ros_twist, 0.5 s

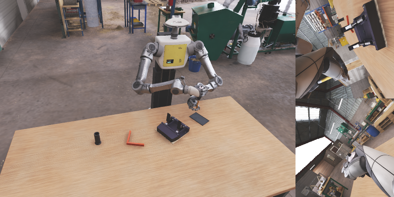R 679 52 1153, -17 98 4, 99 17 3, 0, tips 22 61 117, 21 38 77, 6 37 76, -10 33 70. L 693 -12 964, 97 1 -24, -2 100 -3, 0, tips 19 -45 122, 20 -56 123, 7 -48 68, -11 -47 61. Base. Camera 1713 -692 1892, -78 22 -58, 25 97 4

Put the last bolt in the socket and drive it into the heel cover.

right_twist: {linear: {x: 0.000, y: 0.000, z: 0.000}, angular: {x: 0.00, y: 0.00, z: 0.00}}
right_gripper: {position: 0.000}
right_thumb: {thumb_x: 0.000, thumb_y: 0.000, thumb_z: 0.000}
right_index: {index_x: 0.000, index_y: 0.000, index_z: 0.000}
right_middle: {middle_x: 0.000, middle_y: 0.000, middle_z: 0.000}
right_ring: {ring_x: 0.000, ring_y: 0.000, ring_z: 0.000}
left_twist: {linear: {x: 0.001, y: 0.000, z: 0.003}, angular: {x: 0.00, y: 0.00, z: 0.02}}
left_gripper: {position: 0.000}
left_thumb: {thumb_x: 0.000, thumb_y: 0.000, thumb_z: 0.000}
left_index: {index_x: 0.000, index_y: 0.000, index_z: 0.000}
left_middle: {middle_x: 0.000, middle_y: 0.000, middle_z: 0.000}
left_ring: {ring_x: 0.000, ring_y: 0.000, ring_z: 0.000}
cmd_vel: {linear: {x: 0.000, y: 0.000}, angular: {z: 0.000}}
